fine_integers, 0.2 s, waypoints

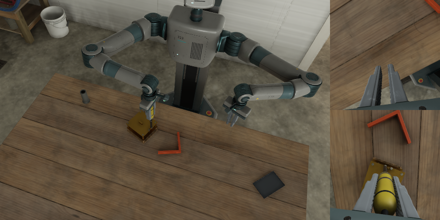R 540 -87 220, 0 1 -100, 98 -18 0, 31. L 446 331 218, 0 0 -100, -36 -93 0, 14. Base. Camera 1308 218 1468, -54 -16 -82, -32 95 2
54035,-8679,21984,-24063,-20124,-38,3099,44589,33069,21778,30845,-5813,27,1420,0,0,0

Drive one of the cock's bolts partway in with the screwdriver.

54282,-8853,21704,-24131,-20160,103,0,44626,33034,21781,30855,-5814,26,1420,0,-6,0
